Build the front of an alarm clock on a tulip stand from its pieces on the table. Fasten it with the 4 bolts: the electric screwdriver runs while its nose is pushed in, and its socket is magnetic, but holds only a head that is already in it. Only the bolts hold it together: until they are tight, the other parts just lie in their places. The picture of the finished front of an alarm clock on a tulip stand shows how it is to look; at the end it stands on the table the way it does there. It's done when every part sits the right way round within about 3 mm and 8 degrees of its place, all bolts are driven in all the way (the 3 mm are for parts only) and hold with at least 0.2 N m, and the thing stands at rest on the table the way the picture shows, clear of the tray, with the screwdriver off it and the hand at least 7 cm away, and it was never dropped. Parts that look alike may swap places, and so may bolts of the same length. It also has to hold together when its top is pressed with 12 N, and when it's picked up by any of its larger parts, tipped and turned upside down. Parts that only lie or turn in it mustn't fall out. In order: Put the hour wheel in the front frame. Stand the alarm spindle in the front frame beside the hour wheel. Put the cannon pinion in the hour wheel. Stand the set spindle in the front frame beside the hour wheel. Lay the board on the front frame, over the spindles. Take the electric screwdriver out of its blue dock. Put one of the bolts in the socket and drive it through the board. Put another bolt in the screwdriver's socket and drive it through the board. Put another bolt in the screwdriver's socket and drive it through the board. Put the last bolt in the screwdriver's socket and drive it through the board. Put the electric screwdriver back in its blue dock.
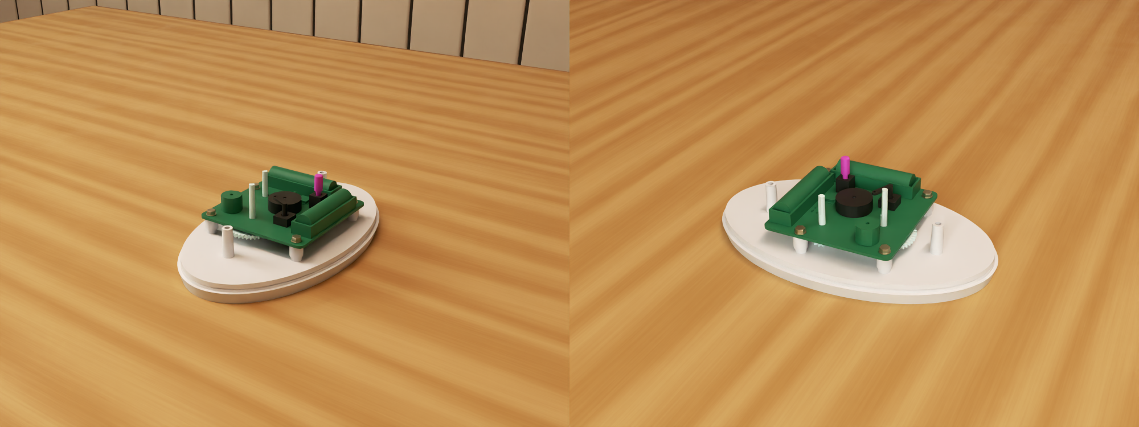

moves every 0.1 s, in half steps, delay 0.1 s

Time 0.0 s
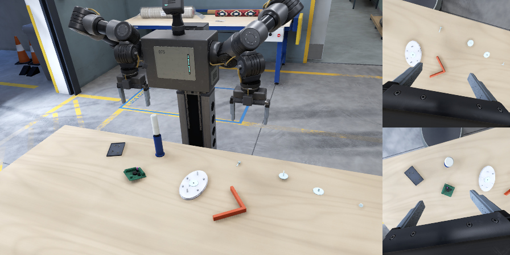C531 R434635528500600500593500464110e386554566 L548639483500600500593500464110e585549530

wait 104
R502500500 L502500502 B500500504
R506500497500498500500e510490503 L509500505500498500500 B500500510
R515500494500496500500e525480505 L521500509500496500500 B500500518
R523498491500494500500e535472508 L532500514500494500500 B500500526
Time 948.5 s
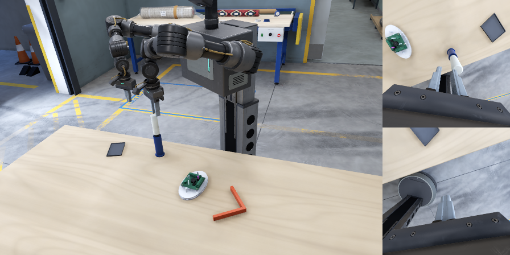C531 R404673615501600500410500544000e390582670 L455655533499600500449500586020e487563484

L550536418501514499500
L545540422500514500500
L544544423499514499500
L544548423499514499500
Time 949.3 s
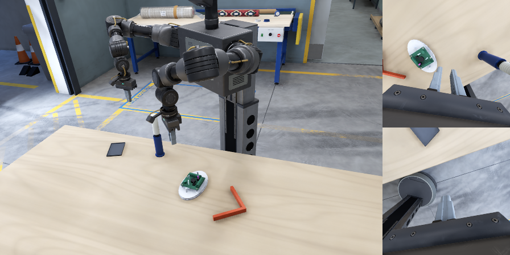C531 R404673615500600500410500544000e390582670 L473674501500600500468500595020e510577459

L539568433499512501500
L539570436499512501500
L536568438500510500500
L530566446500508500500
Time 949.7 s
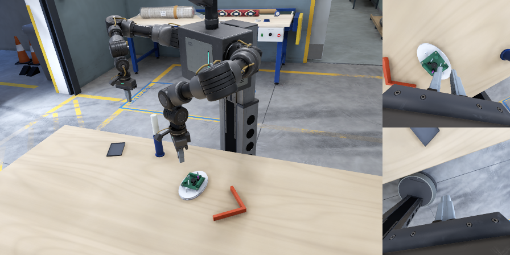C531 R404673615500600500410500544000e390582670 L481688487500600500476500597020e522588452

L523560460499508501500
L514548474e522544491
L506534486
L503518495500500500500
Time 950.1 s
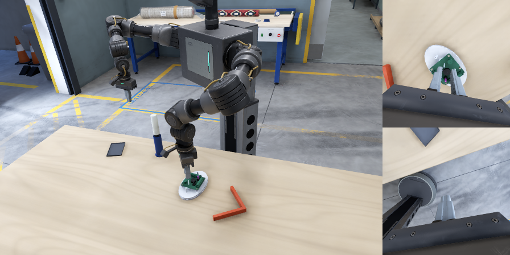C531 R404673615500600500410500544000e391583670 L485700479500600500480500598020e527597449

L501506499
L500504500
hold
hold
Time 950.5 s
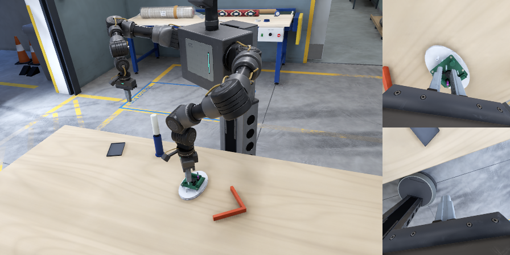C531 R404673615500600500410500544000e391582670 L485701479500600500481500598020e527598449

hold
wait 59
L501500501500500500492
L500504500
L500508500
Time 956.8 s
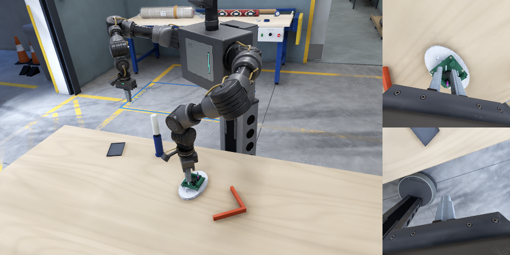C531 R404673615500600500410500544000e391582670 L485702479500600500480500598012e527598449

L500512500
L501512499
L501510499
L500508500
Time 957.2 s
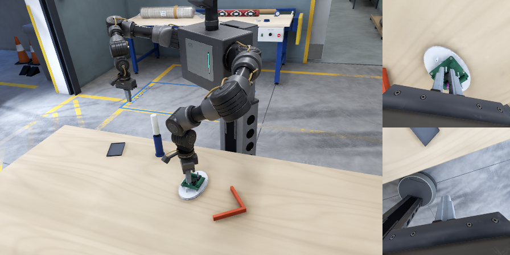C531 R404673615500600500410500544000e391582670 L486704479500600500480500598012e527600449

hold
hold
L500500500500500500488
hold
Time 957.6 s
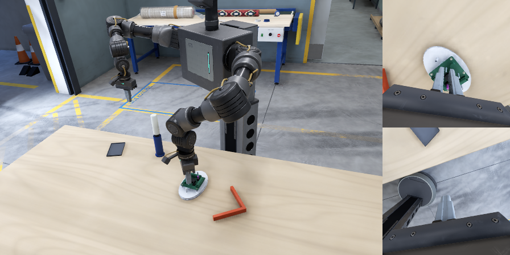C531 R404673615500600500410500544000e391582670 L485704479500600500480500598012e526600449

hold
hold
hold
hold
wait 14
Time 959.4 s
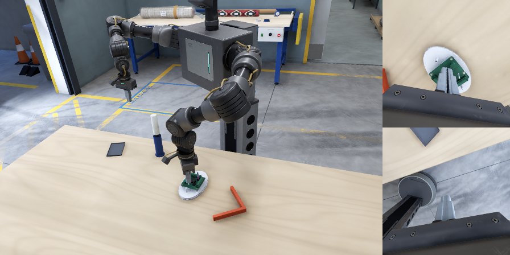C531 R404673615500600500410500544000e391582670 L485704479500600500480500598002e526600449

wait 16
L500498500500502500500
L500498500500506500500
L500500500500508500500
L500500500500508500500
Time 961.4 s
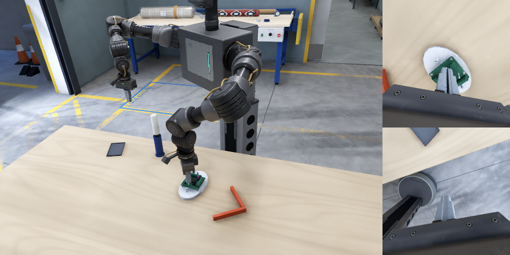C531 R404673615500600500410500544000e391582670 L485704479500600500483500599002e526600449

L500500500500508500500
L500500500500506500500
L500500500500504500500
hold
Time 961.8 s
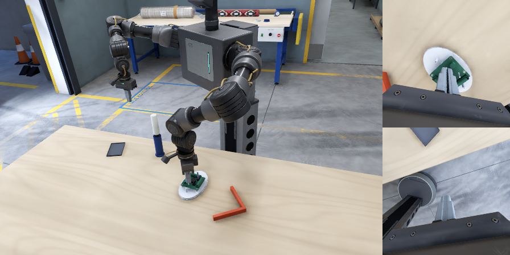C531 R404673615500600500410500544000e391582670 L485704479500600500488500599002e526600449

hold
hold
hold
hold
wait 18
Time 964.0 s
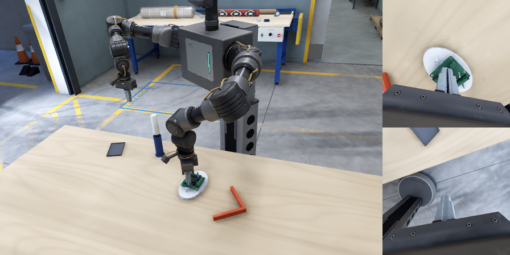C531 R404673615500600500410500544000e391582670 L485704479500600500488500599002e526600449

hold
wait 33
L500500500500502500500
L500500500500504500500
L500500500500504500500
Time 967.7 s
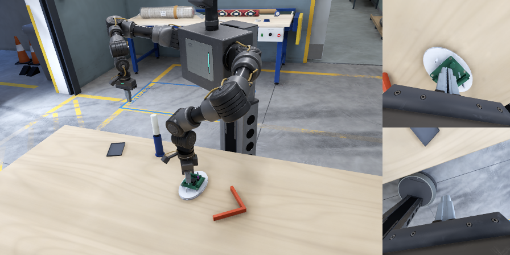C531 R404673615500600500410500544000e391582670 L485704479500600500489500599002e526600449

L500500500500504500500
L500500500500504500500
L500500500500504500500
hold
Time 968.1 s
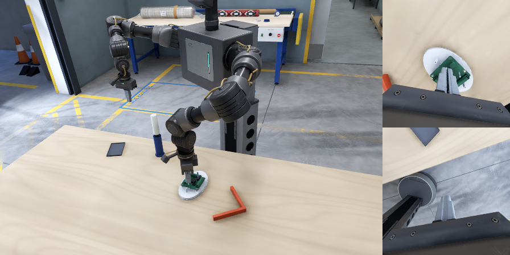C531 R404673615500600500410500544000e391582670 L485704479500600500492500600002e526600449

hold
hold
hold
hold
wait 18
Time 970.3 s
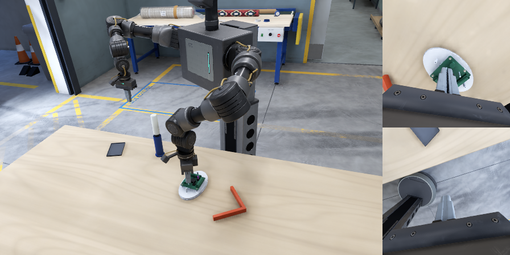C531 R404673615500600500410500544000e391582670 L485704479500600500492500600002e526600449

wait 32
L500500500500502500516
hold
hold
hold
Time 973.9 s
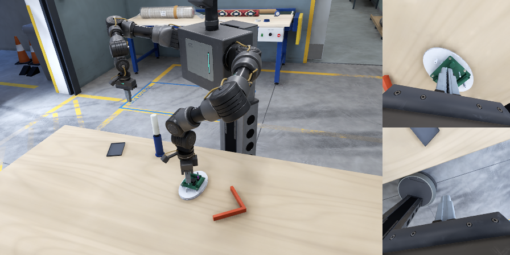C531 R404673615500600500410500544000e391582670 L485704479500600500493500600016e526600449

hold
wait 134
L501496501500498500500
L500486503501494501500
L496476504503488503506
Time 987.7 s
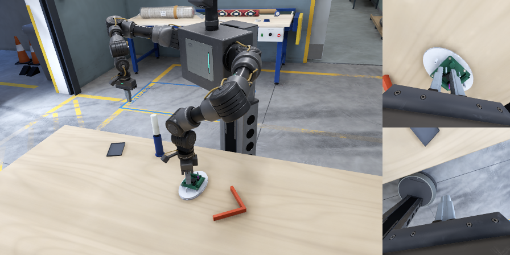C531 R404673615500600500410500544000e391582670 L485703479500600500491500600018e526599449

L493470507507474505500
L488470511511460506500
L484474515517450507500
L481478517521444508500e530498492
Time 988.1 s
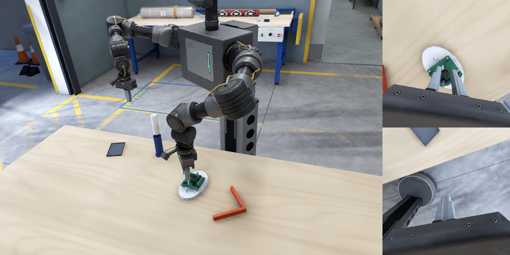C531 R404673615500600500410500544000e391582670 L483697481495600507467492594024e531598448

Re500500500 L479482519522438507500
L476484519524438506500
L479492522525438501500e527514494
Re500498500 L476490519527438500500
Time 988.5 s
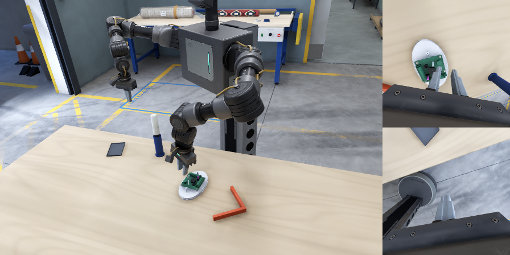C531 R404673615500600500410500544000e391583670 L478694485485597519431476568024e537599447

L479500519528440499500
L476500519530440500500
L480506520531442496500
L479502519533442495500
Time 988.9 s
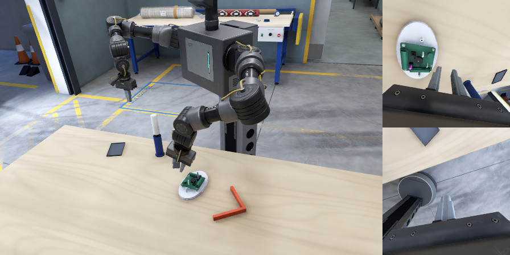C531 R404673615500600500410500544000e391583670 L474694489476592531409468527024e542603446

L479506519533444492500
L480510520535446491500
L479514519537446488500
L479520519537448488500
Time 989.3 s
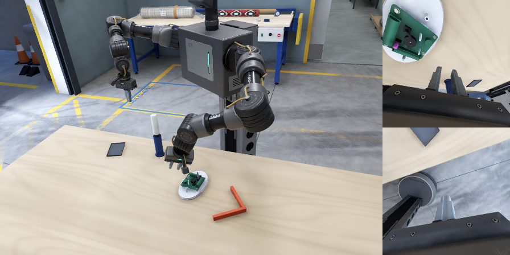C531 R404673615500600500410500544000e391583670 L469696493468585542405474481024e545610446

L479524519539450487500
L481524517537452488500
L484526515533458486500
L487526512528468489500
